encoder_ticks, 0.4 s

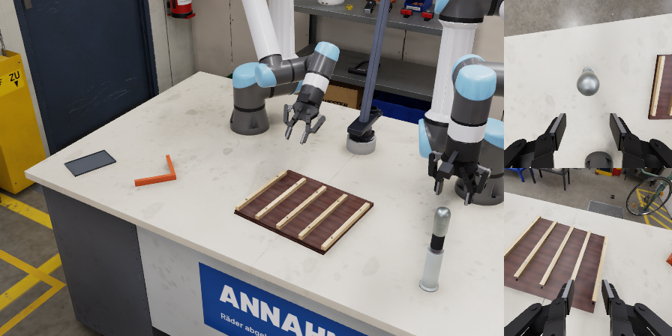R joints 54 -6 145 169 124 -147, 292 -97 166, 69 1 -72, 16 -98 14, 40. L joints -18 -10 112 103 90 -25, 493 423 259, 1 0 -100, -12 -99 0, 62. Camera 1658 631 1026, -71 -46 -54, -54 84 -2
2666,1978,3699,3966,3457,373,40,1839,1935,3325,3218,3074,1759,62

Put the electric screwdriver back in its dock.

2665,1978,3699,3966,3457,373,40,1860,1988,3222,3181,3065,1796,62
